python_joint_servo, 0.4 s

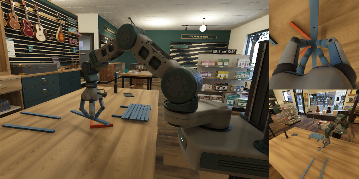R joints -35 60 46 78 0 56 -48, 621 -108 84, 0 0 -100, 93 38 -1, 22, tips 0 -20 156, 20 0 157, 0 20 156, -20 0 156. Torso joints 570. Base. Camera 277 583 398, 16 -96 -21, -99 -17 4
arm.servo_j([-0.605, 1.044, 0.809, 1.360, 0.007, 0.976, -0.834])
arm.gripper.move(0.022)
arm.move_thumb(0.000, -0.020, 0.156)
arm.move_index(0.020, 0.000, 0.157)
arm.move_middle(0.000, 0.020, 0.156)
arm.move_ring(-0.020, 0.000, 0.156)
torso.move(0.570)
base.move(0.000, 0.000, 0.000)

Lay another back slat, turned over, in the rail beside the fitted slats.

arm.servo_j([-0.512, 1.071, 0.825, 1.332, 0.007, 0.986, -0.670])
arm.gripper.move(0.007)
arm.move_thumb(0.000, -0.008, 0.150)
arm.move_index(0.000, 0.000, 0.146)
arm.move_middle(0.000, 0.003, 0.147)
arm.move_ring(-0.003, 0.000, 0.147)
